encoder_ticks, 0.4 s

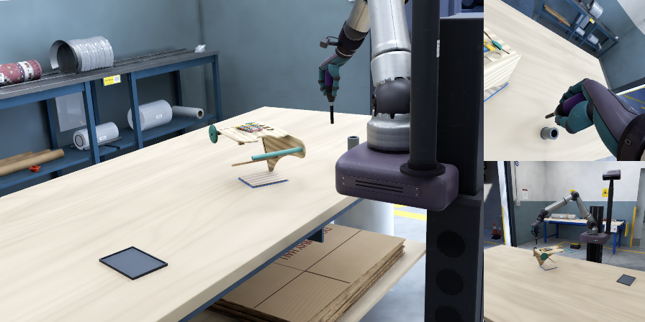R joints 54 34 3 84 30 35 -51, 480 -424 254, 0 2 -100, 93 -37 -1, 26, tips 15 25 124, 20 64 126, 4 66 126, -13 59 122, -28 61 109. Torso joints 676. Base. Camera -508 1315 622, 59 -75 -28, -80 -60 -6
2668,2430,2082,2998,2394,2443,1464,26,15,25,124,20,64,126,4,66,126,-13,59,122,-28,61,109,676,0,0,2048

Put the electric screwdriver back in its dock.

2770,2488,2112,2970,2430,2444,1360,11,19,61,109,20,45,119,5,54,121,-13,59,122,-28,61,109,676,0,0,2048
